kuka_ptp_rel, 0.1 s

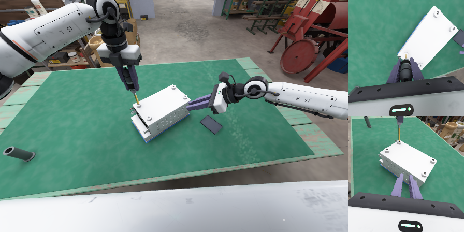R joints 74 59 -91 110 -86 33 -23, 498 -102 178, 31 68 -67, 91 -42 0, 20. L joints 91 26 -80 74 -93 99 37, 553 156 257, 0 0 -100, -18 -98 0, 30. Torso joints 397. Base. Camera 143 -4 596, 58 -3 -81, -5 -100 0

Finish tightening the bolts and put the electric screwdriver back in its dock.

L: PTP_REL {A1 -0.04, A2 -0.12, A3 -0.03, A4 -0.15, A5 -0.06, A6 -0.07, A7 -0.04}
L: GRIP(0.0)
